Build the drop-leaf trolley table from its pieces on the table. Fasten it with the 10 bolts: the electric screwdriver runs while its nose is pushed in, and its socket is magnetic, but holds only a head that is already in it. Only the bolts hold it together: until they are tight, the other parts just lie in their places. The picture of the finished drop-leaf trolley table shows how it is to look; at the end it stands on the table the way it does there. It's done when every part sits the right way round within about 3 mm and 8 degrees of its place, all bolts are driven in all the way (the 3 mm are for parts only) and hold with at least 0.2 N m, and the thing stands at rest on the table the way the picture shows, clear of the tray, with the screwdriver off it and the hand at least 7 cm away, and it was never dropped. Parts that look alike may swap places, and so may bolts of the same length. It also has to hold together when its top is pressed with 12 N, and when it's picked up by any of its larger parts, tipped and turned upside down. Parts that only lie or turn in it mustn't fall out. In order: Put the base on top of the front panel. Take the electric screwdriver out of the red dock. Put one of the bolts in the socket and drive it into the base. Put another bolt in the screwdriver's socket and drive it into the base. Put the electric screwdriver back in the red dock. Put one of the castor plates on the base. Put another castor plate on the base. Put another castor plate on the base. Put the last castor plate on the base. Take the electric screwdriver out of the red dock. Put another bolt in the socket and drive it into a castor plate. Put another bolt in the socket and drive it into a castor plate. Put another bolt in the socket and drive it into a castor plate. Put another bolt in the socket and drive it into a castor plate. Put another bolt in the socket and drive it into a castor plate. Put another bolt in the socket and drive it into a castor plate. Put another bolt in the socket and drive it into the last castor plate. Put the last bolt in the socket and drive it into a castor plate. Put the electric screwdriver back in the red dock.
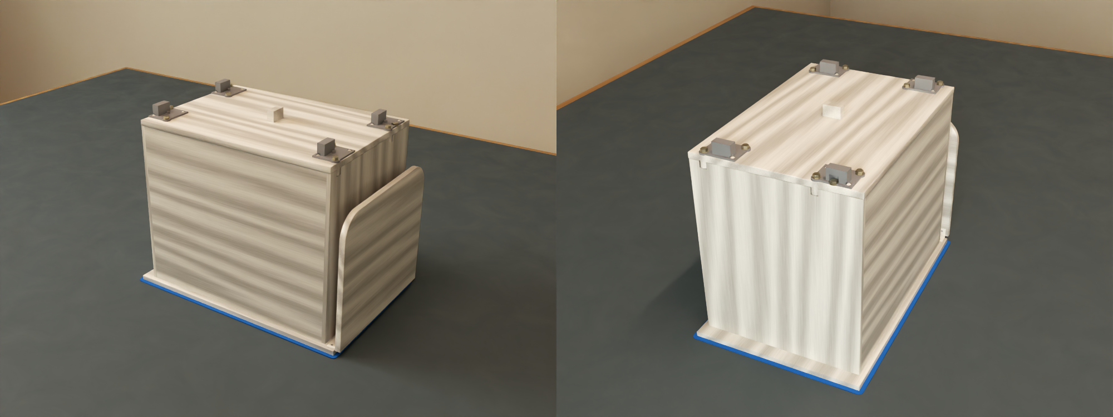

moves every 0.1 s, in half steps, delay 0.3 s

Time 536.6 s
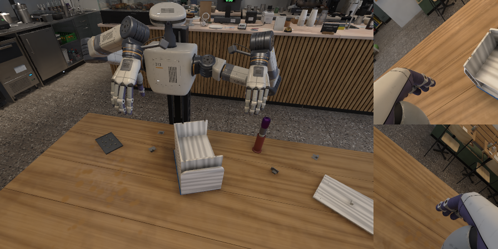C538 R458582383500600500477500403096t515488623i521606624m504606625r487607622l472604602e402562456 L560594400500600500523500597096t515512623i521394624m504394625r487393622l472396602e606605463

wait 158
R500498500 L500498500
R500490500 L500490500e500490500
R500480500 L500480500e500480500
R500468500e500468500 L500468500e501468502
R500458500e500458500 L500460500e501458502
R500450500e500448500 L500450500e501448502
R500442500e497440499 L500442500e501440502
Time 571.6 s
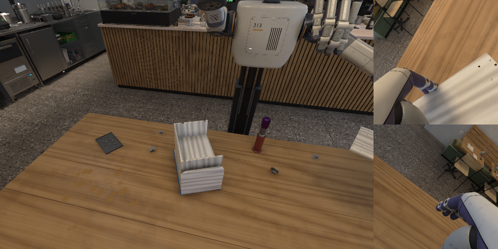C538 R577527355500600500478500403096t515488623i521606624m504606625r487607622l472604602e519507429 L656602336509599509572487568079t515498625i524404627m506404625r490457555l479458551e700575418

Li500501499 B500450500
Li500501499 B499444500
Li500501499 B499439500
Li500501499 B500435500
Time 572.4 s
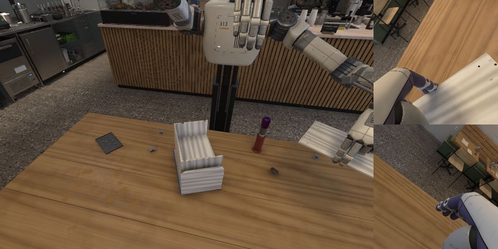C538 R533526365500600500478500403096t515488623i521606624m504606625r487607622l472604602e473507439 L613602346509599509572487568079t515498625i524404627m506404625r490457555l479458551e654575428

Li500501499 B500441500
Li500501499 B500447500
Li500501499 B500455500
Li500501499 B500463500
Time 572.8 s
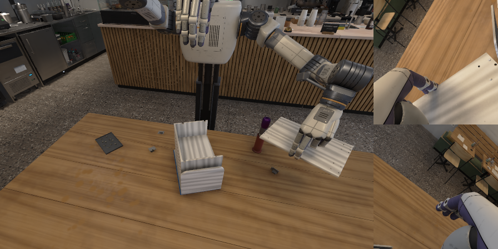C538 R505526372500600500478500403096t515488623i521606624m504606625r487607622l472604602e446507446 L585602353510599509572487568079t515498625i524404627m506404625r490457555l479458551e627575435

Lt500490501i500501499 B500471500
Li500501499 B500481501
Li500501499 B500491501
Li500501499
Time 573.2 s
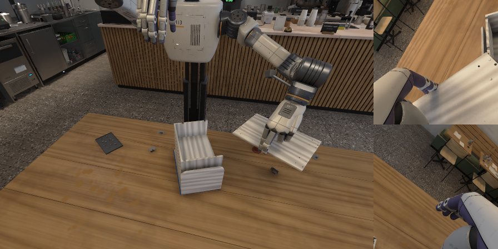C538 R486527376500600500478500403096t515488623i521606624m504606625r487607622l472604602e429507450 L566602357510599509572487568079t515498625i524404627m506404625r490457555l479458551e610575439

Li500501499
Li500501499
Li500501499
Li500501499
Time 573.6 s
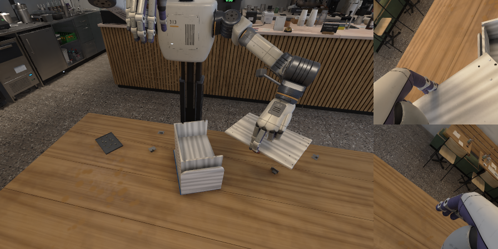C538 R483527377500600500478500402096t515488623i521606624m504606625r487607622l472604602e427507450 L563602358510599509572487568079t515498625i524404627m506404625r490457555l479458551e609575439

Li500501499
Li500501499
Li500501499
Li500501499
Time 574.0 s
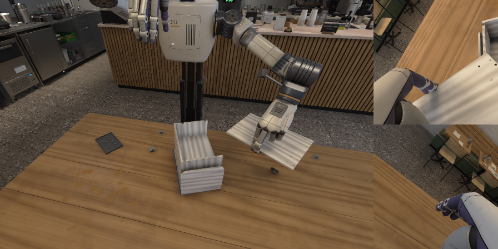C538 R483527377500600500478500402096t515488623i521606624m504606625r487607622l472604602e427507450 L563602358510599509572487568079t515498625i524404627m506404625r490457555l479458551e609575439

Li500501499
Li500501499
L496498502i500500499
L488498507500502500500
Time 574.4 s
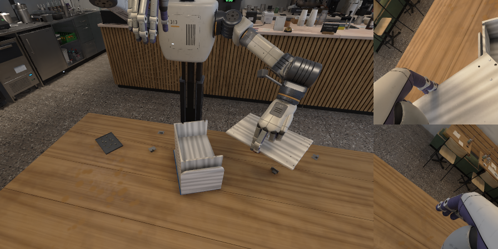C538 R484527377500600500478500402096t515488623i521606624m504606625r487607622l472604602e427507450 L564602358509599509572487568079t515498625i524404627m506404625r490457555l479458551e608575439

L474498515500504500500
L452500525500508500500i500501499
L434500535500510500500i500501499
L418500542500512500500i500501499
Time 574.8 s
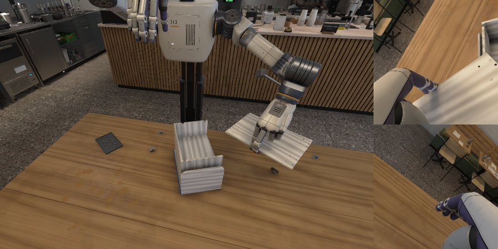C538 R483527377500600500478500402096t515488623i521606624m504606625r487607622l472604602e427507450 L562602359509599509572487568079t515498625i524404627m506404625r490457555l479458551e608576439

L409500546501514502500i500500499
L405500547501518502500
L406502549501518502500
L404504550500520500500
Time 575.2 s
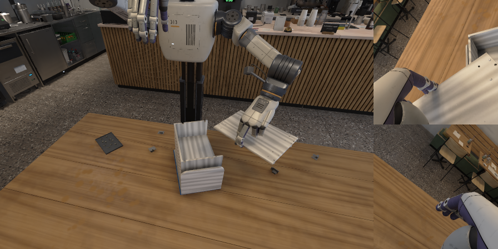C538 R483527377500600500478500402096t515488623i521606624m504606625r487607622l472604602e427507450 L548602366510599508577487563079t515498625i524404627m506404625r490457555l479458551e605579439

L406506549502520499500
L406508549503522501500
L406512549501524502500
L408516550501530502500
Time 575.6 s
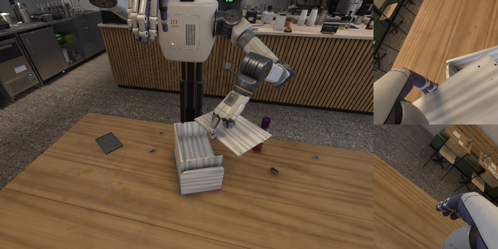C538 R483527377500600500478500402096t515488623i521606624m504606625r487607622l472604602e427507450 L529603375510599506585488552079t515498625i524404627m506404625r490457555l479458551e598582435

L414520548501534502500
L432524535501534502500
L456528523499530503500
L479532511499522503500
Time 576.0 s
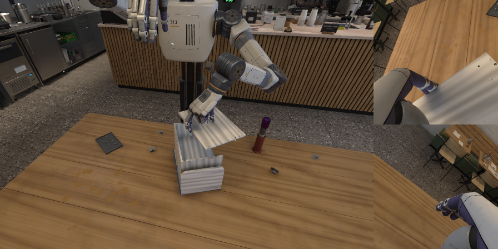C538 R483527377500600500478500402096t515488623i521606624m504606625r487607622l472604602e427507450 L511606385511599505593488535079t515498625i524404627m506404625r490457555l479458551e588586432

L492536506501514502500
L498538501
L499534498
L500522500
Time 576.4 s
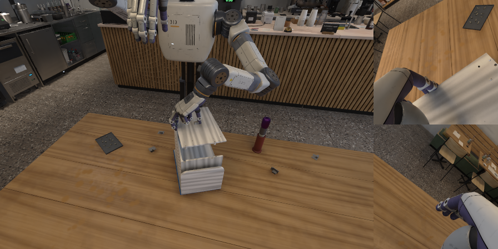C538 R483527377500600500478500402096t515488623i521606624m504606625r487607622l472604602e427507450 L502612389510599503598489517079t515498625i524404627m506404625r490457555l479458551e585589432

Lm499504500
hold
hold
hold
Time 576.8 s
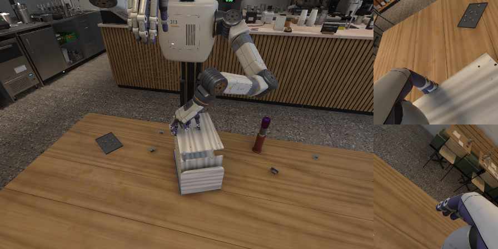C538 R483527377500600500478500402096t515488623i521606624m504606625r487607622l472604602e427507450 L502618389510599503598490516079t515498625i524404627m506404625r490457555l479458551e585591434

hold
hold
hold
Li501501499
Li501501499
